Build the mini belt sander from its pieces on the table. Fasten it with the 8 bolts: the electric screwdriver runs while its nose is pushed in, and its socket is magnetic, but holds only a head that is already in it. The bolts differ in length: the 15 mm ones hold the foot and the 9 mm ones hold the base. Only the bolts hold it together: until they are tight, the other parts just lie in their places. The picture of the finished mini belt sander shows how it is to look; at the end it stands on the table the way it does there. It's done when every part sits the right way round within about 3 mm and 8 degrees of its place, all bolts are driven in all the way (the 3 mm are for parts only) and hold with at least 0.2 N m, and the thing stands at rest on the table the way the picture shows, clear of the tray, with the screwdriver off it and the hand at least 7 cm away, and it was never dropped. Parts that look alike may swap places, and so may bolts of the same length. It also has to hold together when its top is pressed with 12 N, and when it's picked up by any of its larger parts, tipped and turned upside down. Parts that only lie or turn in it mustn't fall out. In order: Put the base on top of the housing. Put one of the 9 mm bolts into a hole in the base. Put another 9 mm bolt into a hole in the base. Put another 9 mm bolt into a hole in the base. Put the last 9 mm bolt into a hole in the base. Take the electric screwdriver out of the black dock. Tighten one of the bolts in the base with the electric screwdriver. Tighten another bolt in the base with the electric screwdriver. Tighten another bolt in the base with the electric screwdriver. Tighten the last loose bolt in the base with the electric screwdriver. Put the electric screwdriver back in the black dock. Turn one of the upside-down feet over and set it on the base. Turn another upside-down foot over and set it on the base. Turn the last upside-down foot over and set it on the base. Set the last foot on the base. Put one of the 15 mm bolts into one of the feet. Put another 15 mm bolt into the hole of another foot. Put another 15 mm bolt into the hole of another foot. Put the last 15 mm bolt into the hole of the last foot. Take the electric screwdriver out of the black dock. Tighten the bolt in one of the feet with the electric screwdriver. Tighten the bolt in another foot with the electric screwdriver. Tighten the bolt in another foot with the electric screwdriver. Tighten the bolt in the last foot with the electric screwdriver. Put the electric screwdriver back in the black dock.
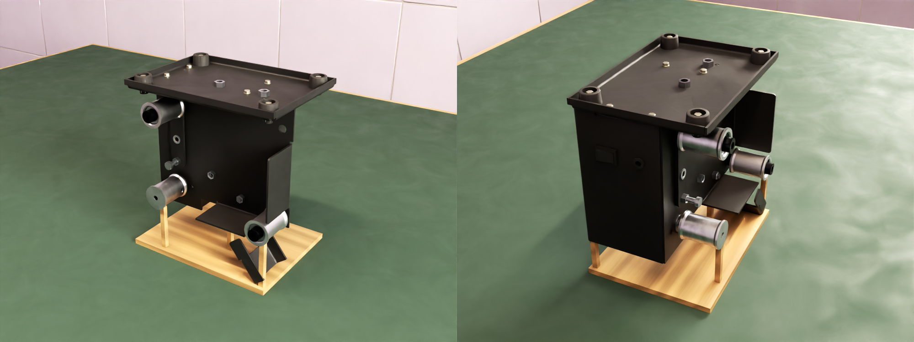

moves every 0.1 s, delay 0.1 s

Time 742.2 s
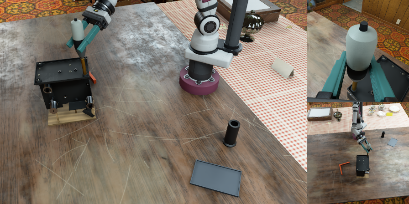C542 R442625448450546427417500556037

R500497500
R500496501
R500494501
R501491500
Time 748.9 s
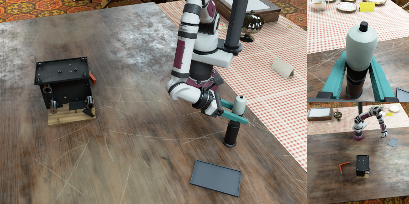C542 R578671421589546501500501400036

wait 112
R499502500500500500528
hold
hold
R500500500
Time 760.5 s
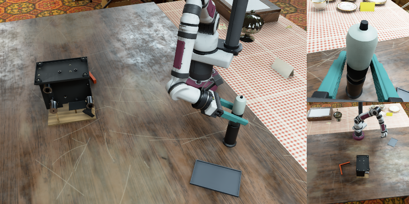C542 R578672421589546501501500400051

hold
R498499500
R495498499
R490495499
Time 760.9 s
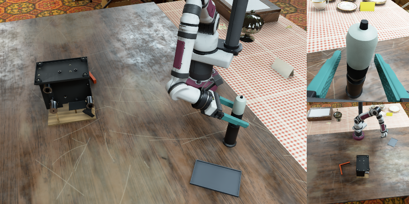C542 R578672421589546501500500400064

R485491500
R481488500
R477486500
R475487500
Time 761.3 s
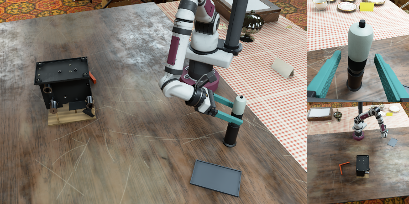C542 R571668421589546500500500400064

R475488498
R478489499
R480489500
R485492500
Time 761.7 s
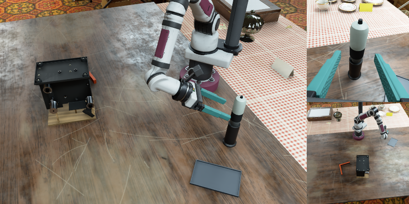C542 R561663420589546500500500400064

R491495500
R495498501
hold
R500500500
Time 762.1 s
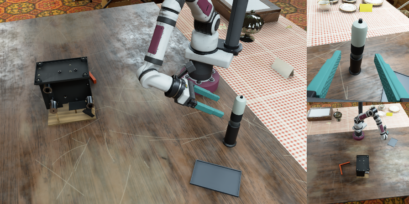C542 R556660421589546501500500400064

hold
hold
hold
hold
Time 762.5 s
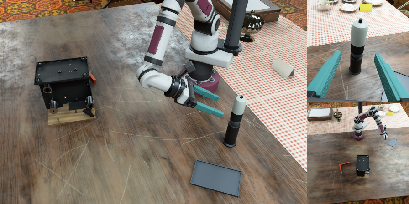C542 R556660421589546501500500400064

hold
hold
hold
hold
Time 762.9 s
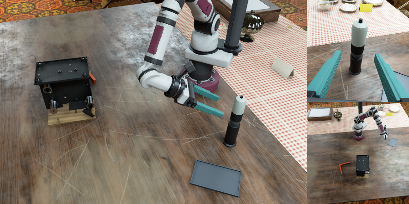C542 R556660421589546501500500400064

done
